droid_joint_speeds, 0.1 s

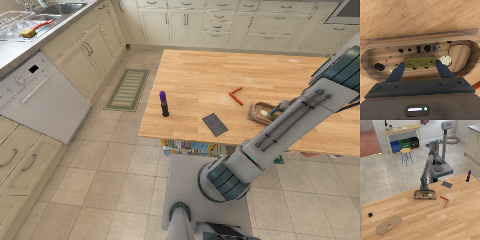R joints 46 39 -4 96 12 38 -35, 454 -417 54, 16 -5 -99, 38 93 1, 83. Torso joints 430. Base. Head 5 58. Camera -8 156 667, 53 5 -85, 9 -100 0

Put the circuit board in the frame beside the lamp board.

[0.02, 0.05, 0.02, 0.03, 0.01, -0.08, -0.02, 0.26, 0.000, 0.000, 0.000, 0.00, 0.00, 0.00]
